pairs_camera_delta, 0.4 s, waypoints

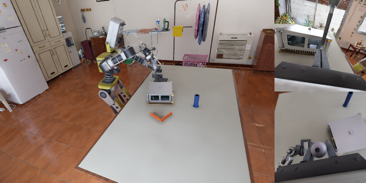R 185 -276 1570, 64 71 30, -21 53 -82, 35. L 198 -122 1685, -28 60 -75, -95 -8 30, 2. Base. Camera 873, -9 -85 -52

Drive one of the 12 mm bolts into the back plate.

R: position x=+3 y=+3 z=+10 rotation rx=+0.0 ry=-0.1 rz=-0.1 grip=-20 | L: position x=+0 y=+0 z=+0 grip=+2 | base forward=+0 left=+0 turn_left=+0.0
